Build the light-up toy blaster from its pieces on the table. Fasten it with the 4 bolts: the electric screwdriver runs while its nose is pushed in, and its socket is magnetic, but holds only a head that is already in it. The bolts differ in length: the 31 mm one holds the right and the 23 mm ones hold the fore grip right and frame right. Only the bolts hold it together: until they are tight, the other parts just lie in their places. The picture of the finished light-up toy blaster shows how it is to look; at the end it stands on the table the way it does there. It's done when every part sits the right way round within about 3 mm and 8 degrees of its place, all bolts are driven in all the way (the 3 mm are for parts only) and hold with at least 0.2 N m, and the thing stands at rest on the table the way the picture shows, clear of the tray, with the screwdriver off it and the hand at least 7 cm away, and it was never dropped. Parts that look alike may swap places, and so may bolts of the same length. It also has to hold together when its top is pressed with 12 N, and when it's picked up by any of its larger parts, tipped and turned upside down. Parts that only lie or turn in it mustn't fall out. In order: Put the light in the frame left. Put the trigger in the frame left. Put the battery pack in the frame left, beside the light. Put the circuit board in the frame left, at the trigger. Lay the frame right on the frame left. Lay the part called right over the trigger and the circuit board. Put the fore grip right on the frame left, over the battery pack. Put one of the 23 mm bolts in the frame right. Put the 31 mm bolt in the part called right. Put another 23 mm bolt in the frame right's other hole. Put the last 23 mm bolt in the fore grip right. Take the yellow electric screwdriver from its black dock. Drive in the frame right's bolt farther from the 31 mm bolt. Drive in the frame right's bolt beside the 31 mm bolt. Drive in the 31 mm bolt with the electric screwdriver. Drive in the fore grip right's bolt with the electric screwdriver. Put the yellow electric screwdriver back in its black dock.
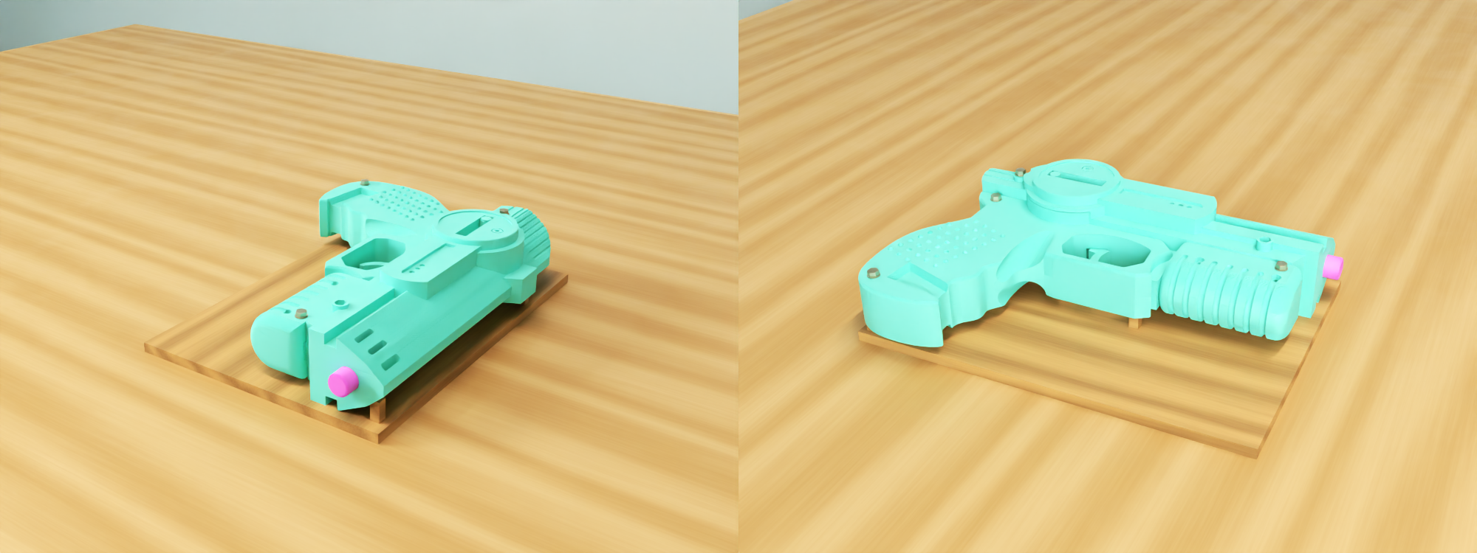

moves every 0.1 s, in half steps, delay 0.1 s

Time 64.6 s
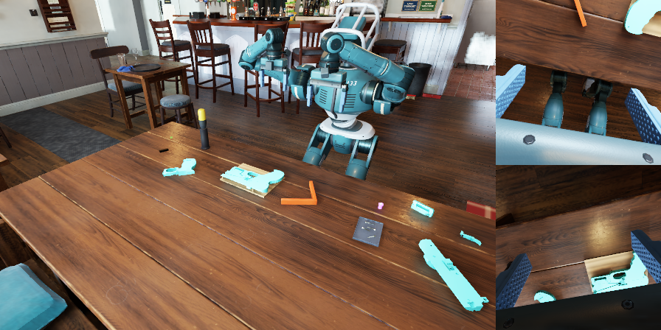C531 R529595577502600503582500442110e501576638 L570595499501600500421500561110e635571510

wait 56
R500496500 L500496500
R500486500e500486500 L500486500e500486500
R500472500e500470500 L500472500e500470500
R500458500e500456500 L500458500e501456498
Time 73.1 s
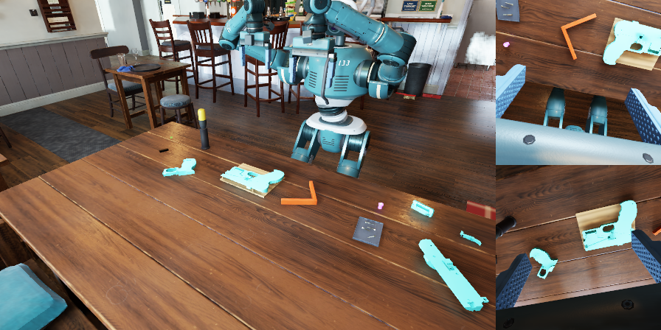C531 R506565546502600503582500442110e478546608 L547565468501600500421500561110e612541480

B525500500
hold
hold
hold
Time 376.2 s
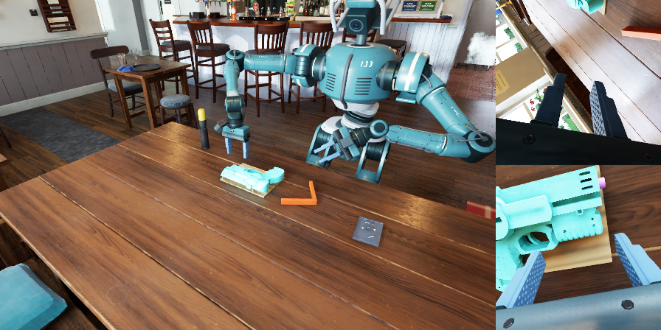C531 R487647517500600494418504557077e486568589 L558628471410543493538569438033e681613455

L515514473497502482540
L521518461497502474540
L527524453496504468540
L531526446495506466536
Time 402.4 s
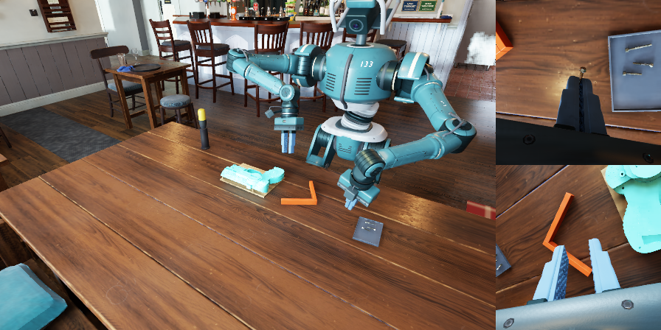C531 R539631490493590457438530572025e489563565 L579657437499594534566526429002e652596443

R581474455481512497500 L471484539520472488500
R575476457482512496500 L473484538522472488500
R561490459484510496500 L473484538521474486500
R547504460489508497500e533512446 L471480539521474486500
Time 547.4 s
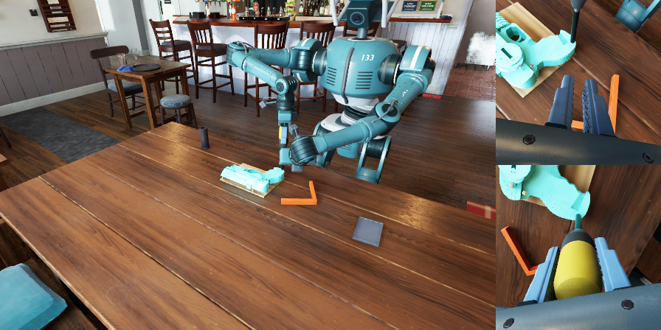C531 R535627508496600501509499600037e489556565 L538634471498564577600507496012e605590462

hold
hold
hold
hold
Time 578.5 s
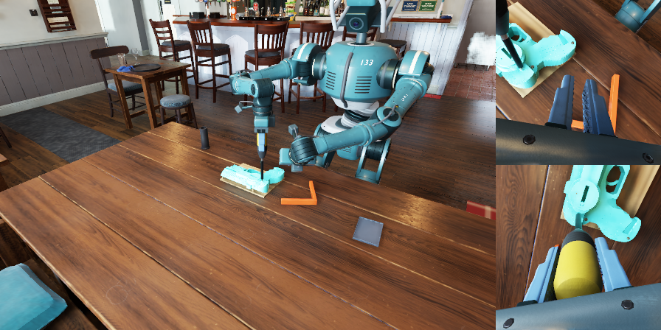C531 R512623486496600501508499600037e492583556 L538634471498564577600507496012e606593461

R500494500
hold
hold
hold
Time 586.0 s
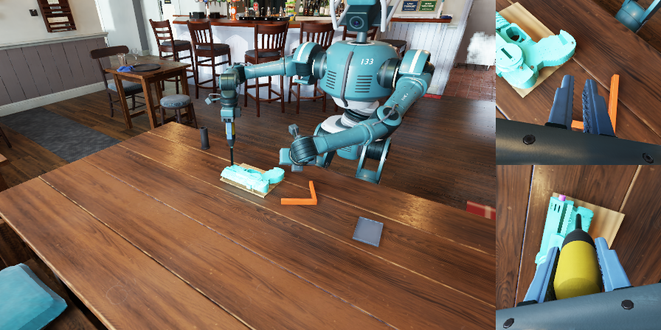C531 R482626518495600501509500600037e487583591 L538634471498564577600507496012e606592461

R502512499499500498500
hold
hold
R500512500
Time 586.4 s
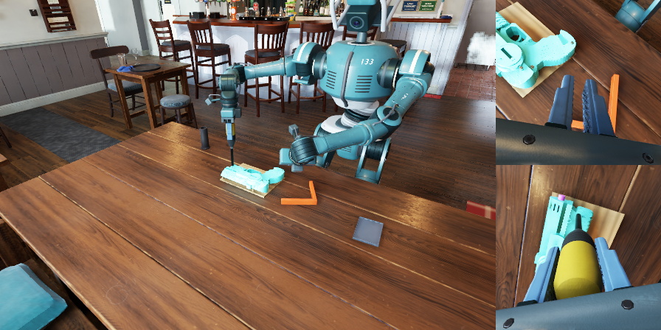C531 R482626517496600501509499600037e487583591 L538635471498564577600507496012e606592461

hold
R499512498
R499512498
R500514500
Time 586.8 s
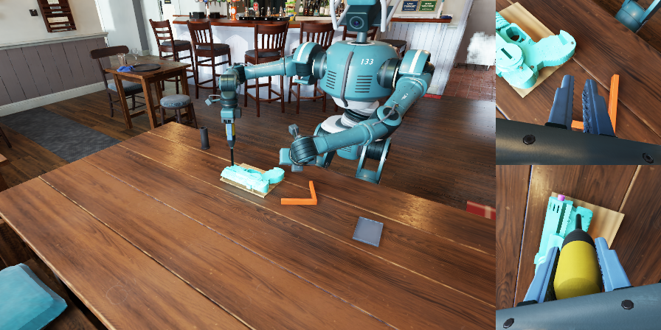C531 R482627517496600501509499600037e487583591 L538634471498564577600507496012e606592461

hold
hold
hold
hold
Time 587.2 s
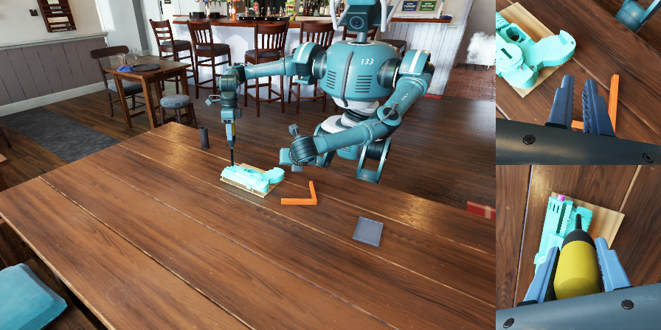C531 R482627518496600501509499600037e487583591 L538634471498564577600507496012e606592461

hold
Re504524499
hold
R499514498
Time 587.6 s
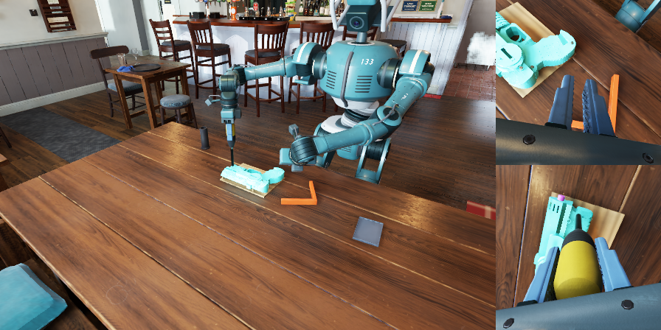C531 R482627518496600501509499600037e487584591 L538634471498564577600507496012e606592461

hold
hold
hold
R500514500
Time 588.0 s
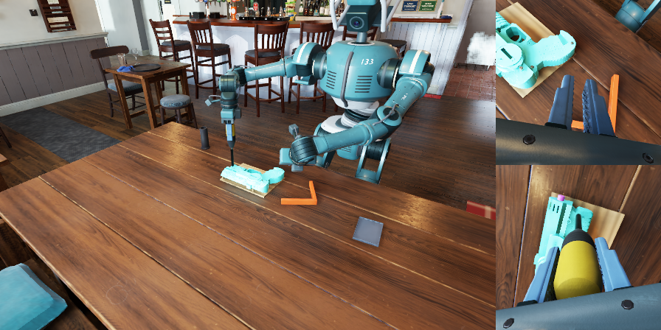C531 R482627518496600501509499600037e487586591 L538634471498564577600507496012e606592461

hold
hold
R499514498
hold
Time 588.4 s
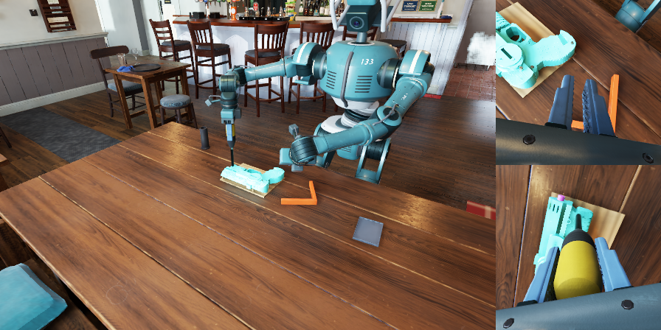C531 R482627518496600501509500600037e487586591 L538634471498564577600507496012e606592461

hold
hold
hold
R501514498
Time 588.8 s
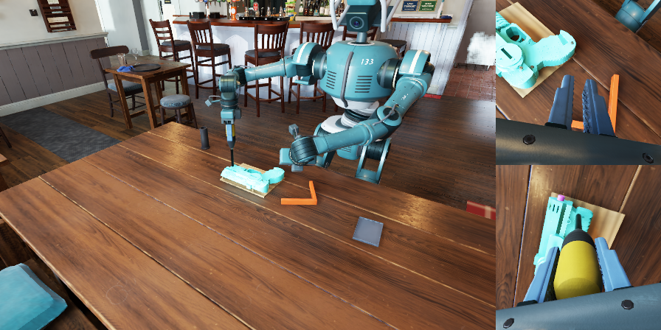C531 R482627518496600501509499600037e487586591 L538634471498564577600507496012e606592461

hold
R500514500
R500514500
hold
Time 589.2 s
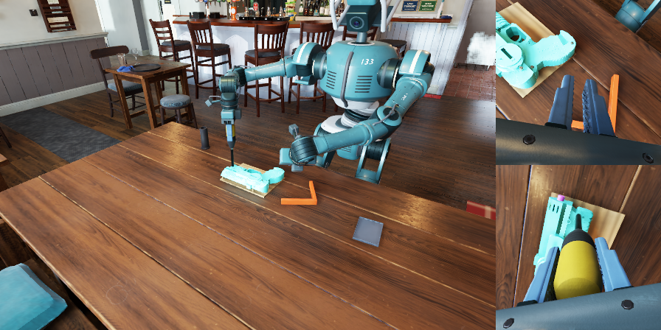C531 R482628518496600501509499600037e487586591 L538634471498564577600507496012e606592461

hold
hold
R499514498
hold
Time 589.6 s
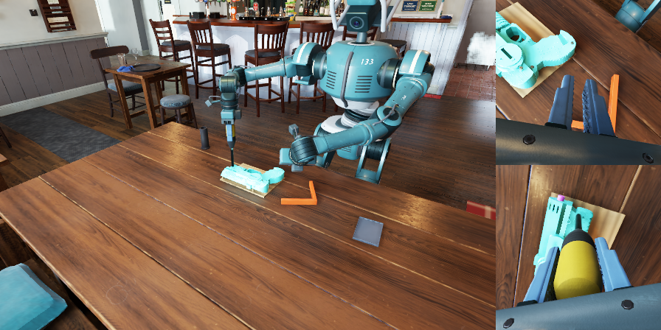C531 R482628518496600501509499600037e487586591 L538634471498564577600507496012e606592461

hold
hold
R500514500
hold
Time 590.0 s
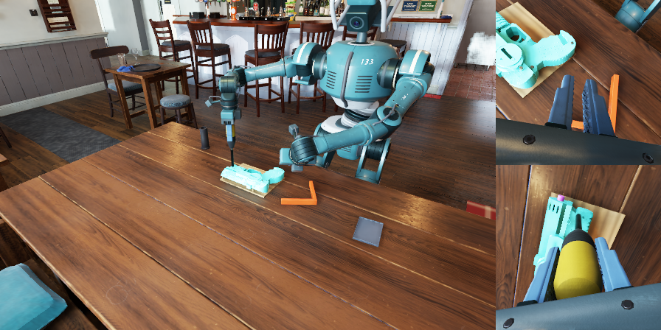C531 R482628518496600501509499600037e487586591 L538634471498564577600507496012e606592461

R499514498
hold
hold
hold
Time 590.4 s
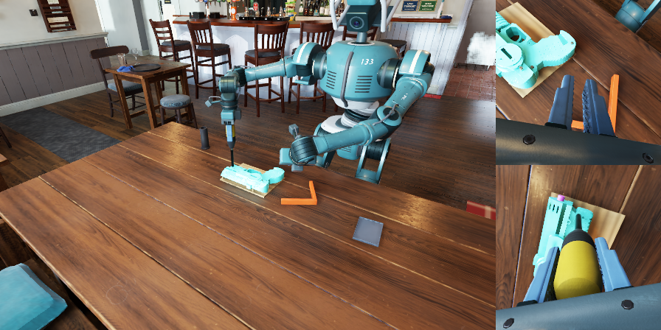C531 R482628518496600501509499600037e487586591 L538634471498564577600507496012e606592461

hold
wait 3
R502508499
R502502499
R499496498500498500500
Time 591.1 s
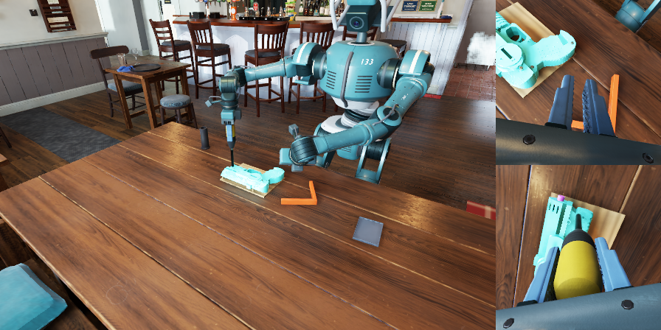C531 R482628518496600501509499600037e487586591 L538634471498564577600507496012e606592461

R499494498
R500492500500496500500
R502488499
R500484500
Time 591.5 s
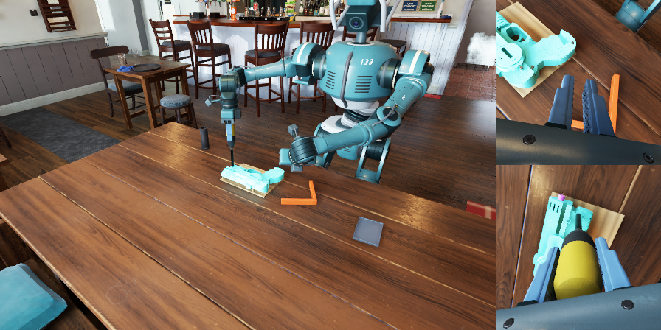C531 R482627517496600501507499600037e487586591 L537635471499564577600507496012e606592461

R502490499
R500500500500502500500
R500500500
hold
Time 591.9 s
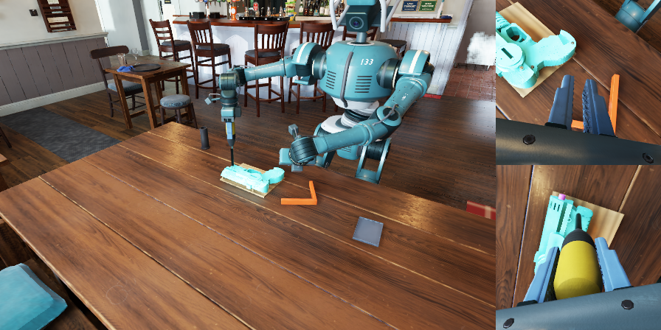C531 R482625517496600501508499600037e487585591 L538634471498564577600507496012e606592461

R500494500500498500500
R500494500
R502494499
R502496499
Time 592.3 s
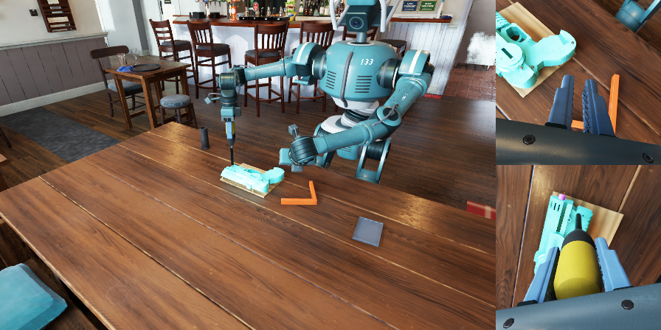C531 R482625517496600501507499600037e487585590 L538634471498564577600507496012e606592461

hold
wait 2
Re503516497
hold
hold
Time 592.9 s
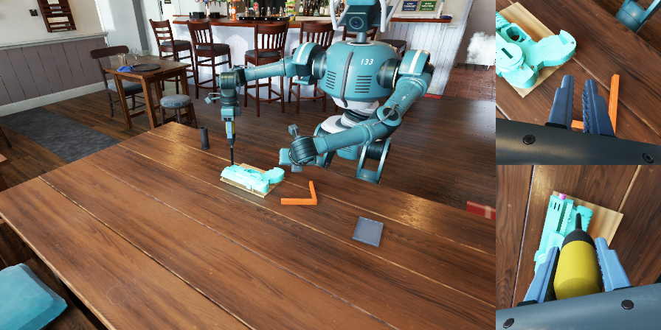C531 R482624517496600501507499600037e487586590 L538634471498564577600507496012e606592461

hold
hold
R498492501
R499486502
R495476512
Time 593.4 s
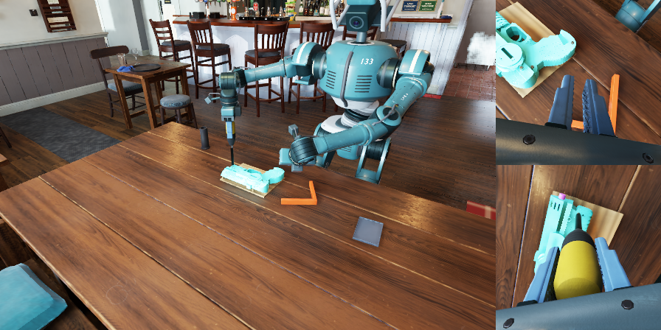C531 R482624517496600501507499600037e487587590 L538635471498564577600507496012e606592461

R488468524
R476464542
R466464559
R457466572
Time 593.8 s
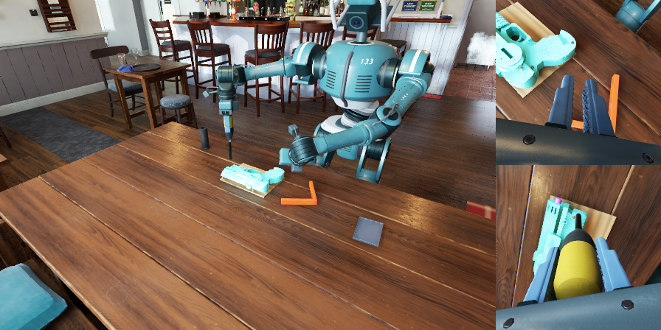C531 R479619522496600501507499600037e487584594 L538635471498564577600507496012e606592461

R453470579
R452476583
R452478583
R453480585500502500500
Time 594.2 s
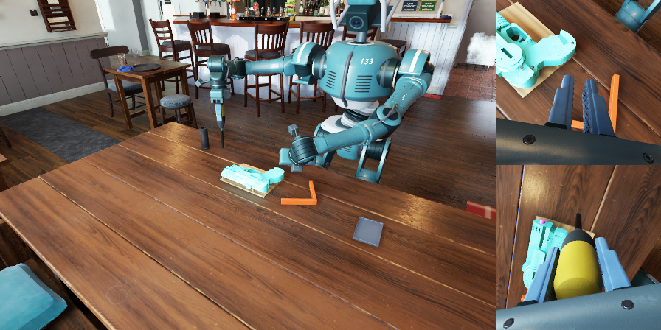C531 R470613538496600501507500600037e489579607 L538635471498564577600507496012e606592461

R453478585
R451478586
R450478584
R450480584
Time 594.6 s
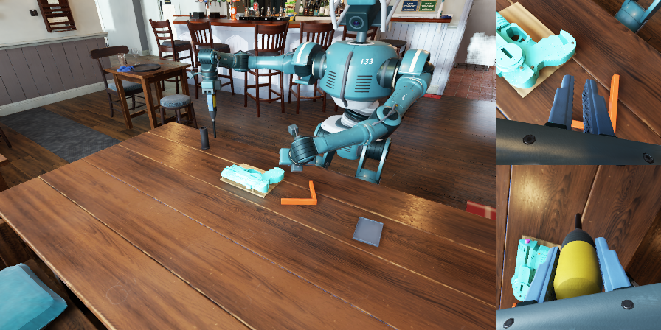C531 R460608556496600500508500600037e494574620 L538634471498564577600507496012e606592461

R452482581
R457486578
R461490571500502500500
R467494561
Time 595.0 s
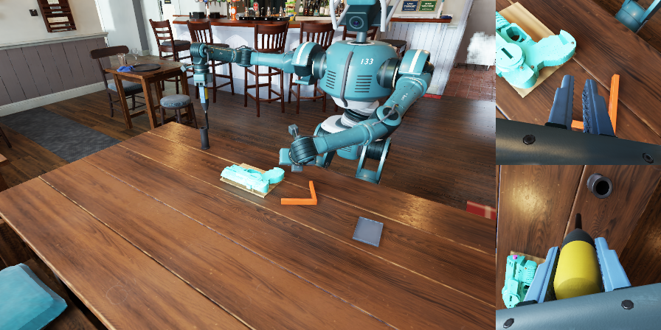C531 R450605573497600500508500600037e498570627 L538635471498564577600507496012e606592461

R472498551
R481500536
R487498522
R495498512
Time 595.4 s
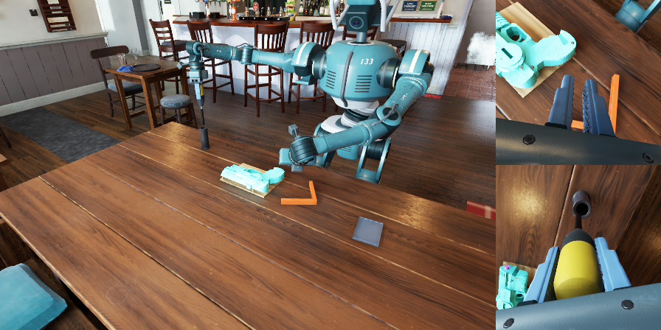C531 R444605584497600500509500600037e500568630 L538634471498564577600507496012e606592461

hold
R500498500
hold
hold
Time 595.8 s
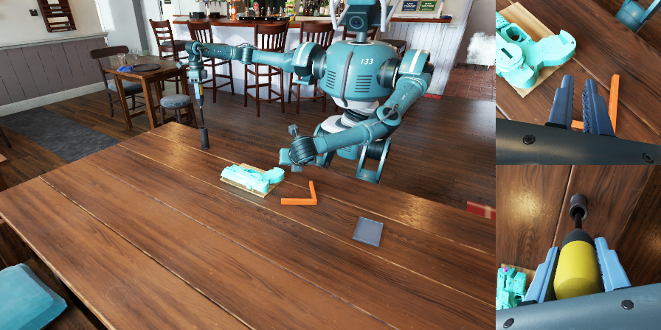C531 R443605586497600500509500600037e500568631 L538634471498564577600507496012e606592461

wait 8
R500500500
R502504499
R502512499
R502522499
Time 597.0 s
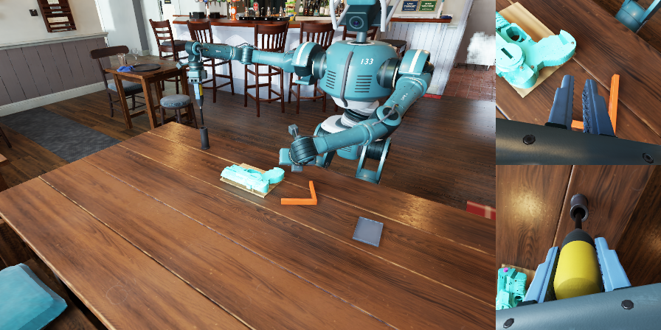C531 R443606586497600500509500600037e500568630 L538635471498564577600507496012e606592461

R502532499
R502542499
R502550499
R502552499
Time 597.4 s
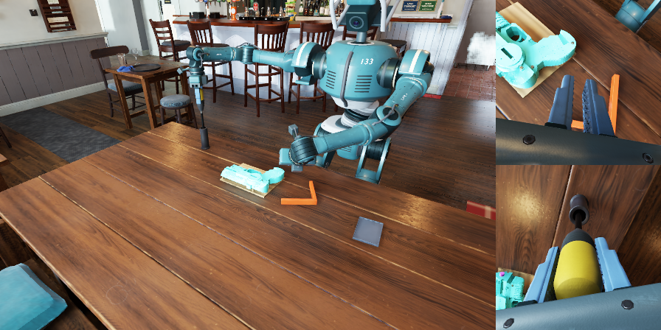C531 R443612586497600500509500600037e501568632 L538635471498564577600507496012e606592461

R502552499
R500550500
R501546502
R502542499
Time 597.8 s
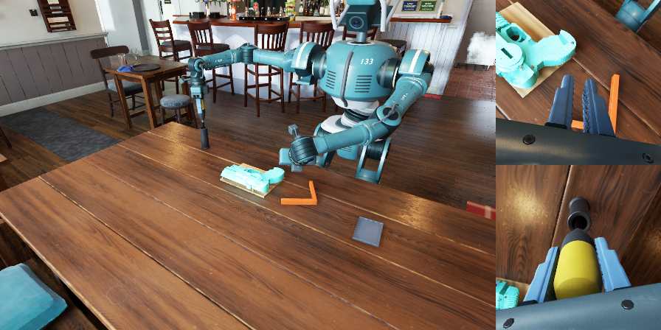C531 R443624586497600500509500600037e501568632 L538635471498564577600507496012e606592461

R502534499
R502528499
R500520500
R500514500
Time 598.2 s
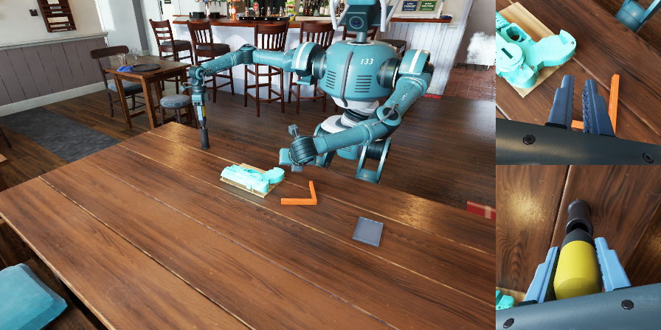C531 R443632586497600500509500600037e501568632 L538635471498564577600507496012e606592461

R500508500
hold
hold
hold
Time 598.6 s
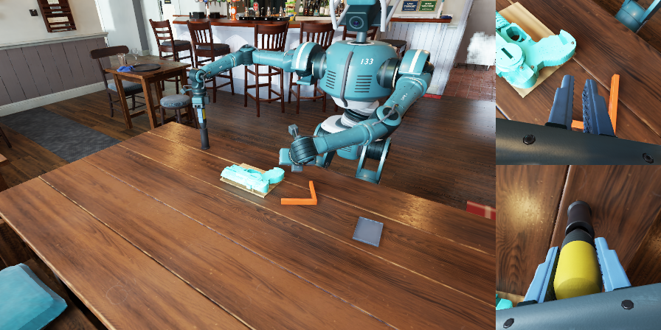C531 R443635585497600500509500600037e501568631 L538635471498564577600507496012e606592461

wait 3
R501500502
R501502502
R501504502
R500506500
R500506500
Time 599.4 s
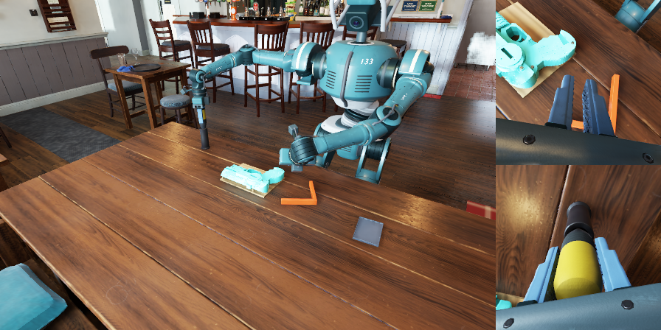C531 R443636586497600500509500600037e501568631 L538635471498564577600507496012e606592461

R499506498
R499506498
R501506498
hold
R501508498
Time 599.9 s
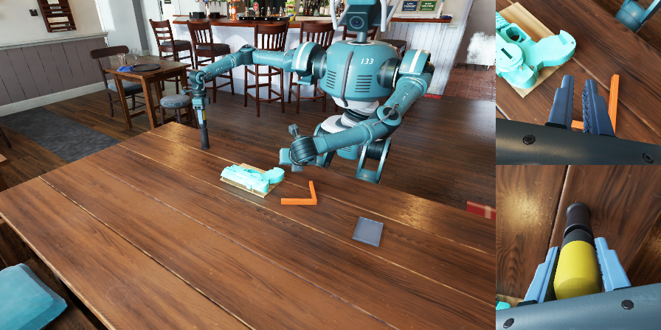C531 R443636586497600501509500600037e500569631 L538634471498564577600507496012e606592461

R500498500
R499498498
hold
hold
hold
